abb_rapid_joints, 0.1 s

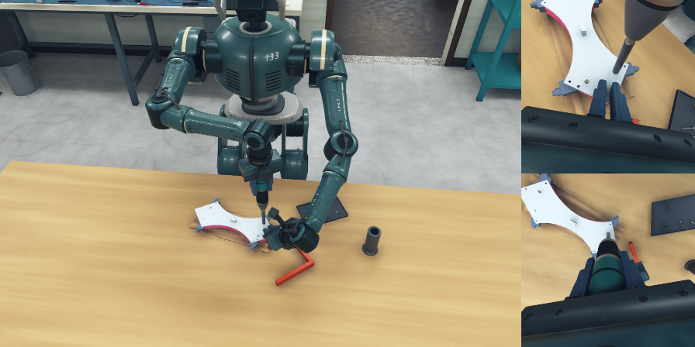R joints 91 2 -87 76 -89 94 -134, 458 61 204, -1 0 -100, -48 88 1, 36. L joints 66 14 -77 35 -64 98 -118, 489 82 48, -56 -53 -64, -69 72 0, 8. Torso joints 370. Base. Camera 1281 192 1123, -69 -11 -72, -12 99 -4
T_ROB_R: MoveAbsJ [91.4,2.2,-86.9,76.3,-88.8,93.6,-134.2], vmax, fine, tool0;
T_ROB_R: g_MoveTo 36.3;
T_ROB_L: MoveAbsJ [65.9,13.5,-77.4,35.4,-63.9,98.0,-117.9], vmax, fine, tool0;
T_ROB_L: g_MoveTo 7.9;
Set_torso [370.5];
Set_base [0.0,0.0,0.0];

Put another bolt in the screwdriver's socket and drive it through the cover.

T_ROB_R: MoveAbsJ [91.1,2.0,-87.3,76.1,-89.2,93.2,-134.2], vmax, fine, tool0;
T_ROB_R: g_MoveTo 26.4;
T_ROB_L: MoveAbsJ [65.8,13.3,-77.6,34.9,-64.1,97.9,-118.1], vmax, fine, tool0;
T_ROB_L: g_MoveTo 8.9;
Set_base [0.0,0.2,0.0];
